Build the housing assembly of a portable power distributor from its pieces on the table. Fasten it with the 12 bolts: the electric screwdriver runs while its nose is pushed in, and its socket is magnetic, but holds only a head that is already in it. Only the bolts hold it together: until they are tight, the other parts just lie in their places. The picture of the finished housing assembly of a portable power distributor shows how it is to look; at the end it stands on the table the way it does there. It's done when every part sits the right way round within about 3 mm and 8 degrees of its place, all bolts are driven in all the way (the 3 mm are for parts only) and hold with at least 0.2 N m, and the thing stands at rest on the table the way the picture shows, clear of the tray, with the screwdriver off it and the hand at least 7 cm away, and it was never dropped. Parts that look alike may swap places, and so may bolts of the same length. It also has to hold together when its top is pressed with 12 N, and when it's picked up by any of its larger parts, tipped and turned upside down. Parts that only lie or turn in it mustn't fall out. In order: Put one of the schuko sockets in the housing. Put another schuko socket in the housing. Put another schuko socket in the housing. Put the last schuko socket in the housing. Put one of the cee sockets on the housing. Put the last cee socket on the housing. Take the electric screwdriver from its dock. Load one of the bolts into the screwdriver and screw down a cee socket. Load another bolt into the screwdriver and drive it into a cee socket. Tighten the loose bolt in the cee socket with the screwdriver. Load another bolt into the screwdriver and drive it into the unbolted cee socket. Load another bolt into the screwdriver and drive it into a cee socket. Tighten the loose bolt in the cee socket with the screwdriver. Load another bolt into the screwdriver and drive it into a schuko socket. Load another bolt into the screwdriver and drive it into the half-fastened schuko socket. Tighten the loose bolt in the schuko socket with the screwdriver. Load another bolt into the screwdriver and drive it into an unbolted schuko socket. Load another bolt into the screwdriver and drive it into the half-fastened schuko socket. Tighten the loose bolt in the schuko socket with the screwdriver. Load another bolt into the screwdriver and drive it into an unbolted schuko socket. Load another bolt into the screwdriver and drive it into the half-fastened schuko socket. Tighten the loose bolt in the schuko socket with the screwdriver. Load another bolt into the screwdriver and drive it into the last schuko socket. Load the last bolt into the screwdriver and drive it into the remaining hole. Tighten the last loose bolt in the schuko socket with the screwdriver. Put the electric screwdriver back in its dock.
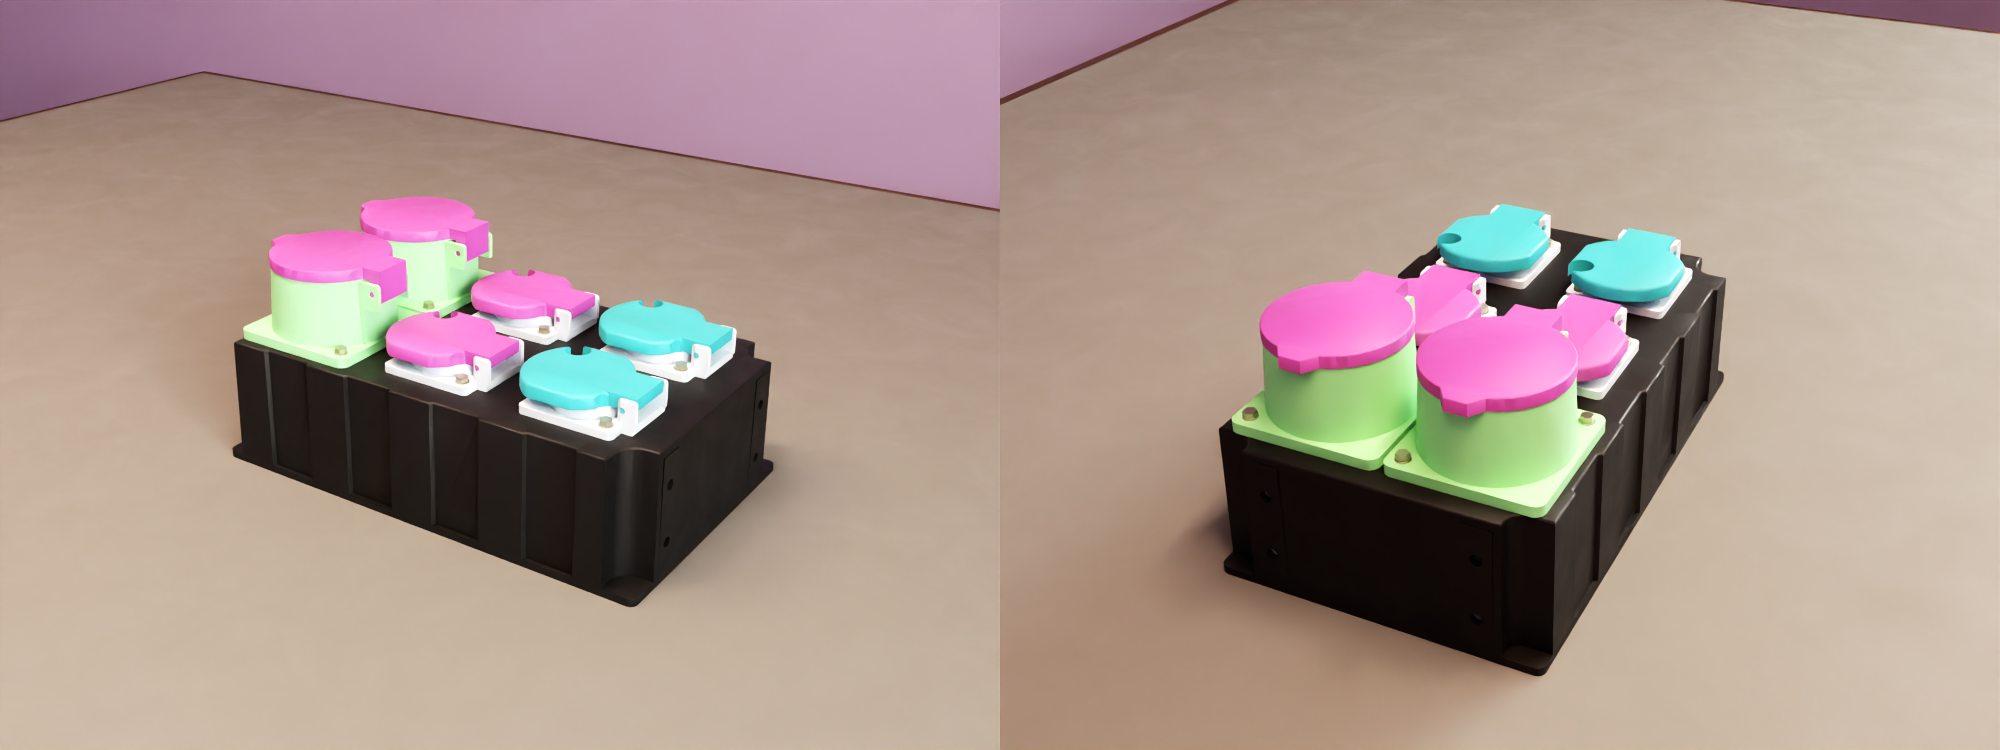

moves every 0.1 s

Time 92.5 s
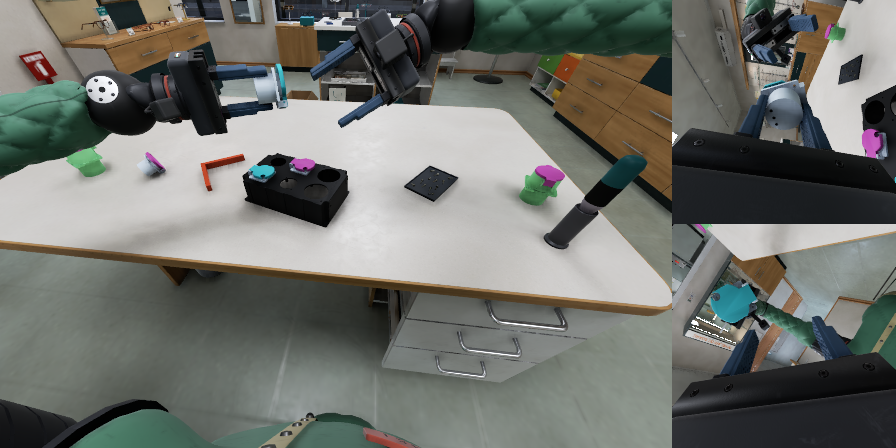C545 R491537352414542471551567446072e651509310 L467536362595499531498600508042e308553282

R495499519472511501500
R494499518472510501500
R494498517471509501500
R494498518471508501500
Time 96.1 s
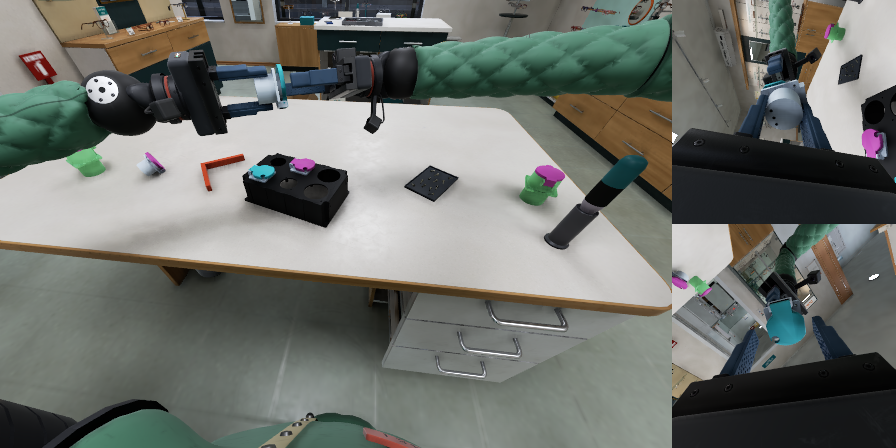C545 R474535365405500468529458414072e639518325 L467536362595499531498600508042e308553282

R493496495
R492497496500501502500
R492497497
R493499497
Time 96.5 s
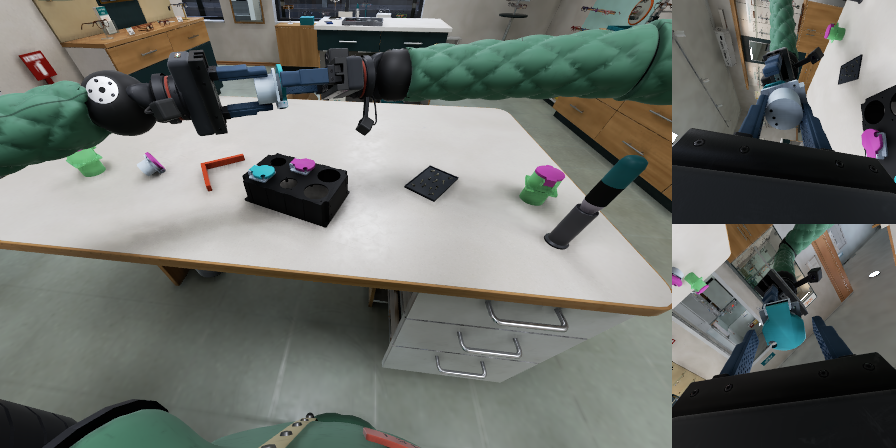C545 R471535364405498469529458414072e637520327 L468536362595499531498600508042e308553282

R496498497
hold
hold
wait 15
R501499499500501500460
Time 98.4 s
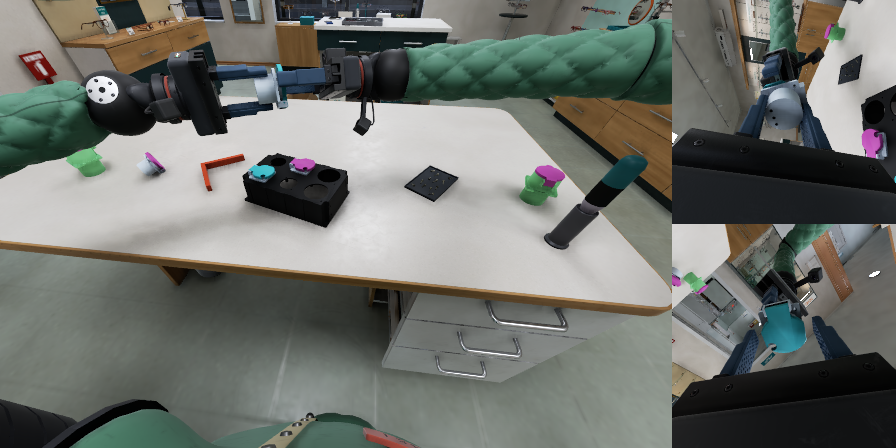C545 R470535363405498470529458414072e637520328 L468536362595499531498600508042e308553282

R501499499500501500460
R501499498500500500460
R501498498500499500460
R501498499500500500490
